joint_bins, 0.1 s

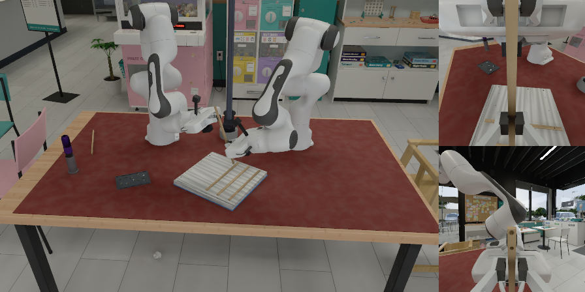R joints 27 -3 1 160 145 91 14, 435 -33 325, 40 85 34, 90 -43 0, 15. L joints -6 17 28 129 69 71 -141, 460 22 222, -40 -85 -34, -90 43 0, 8. Camera 1731 66 973, -86 -6 -51, -7 100 0

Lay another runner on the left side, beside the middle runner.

128 128 128 128 128 128 128 83 128 128 128 128 128 128 128 0
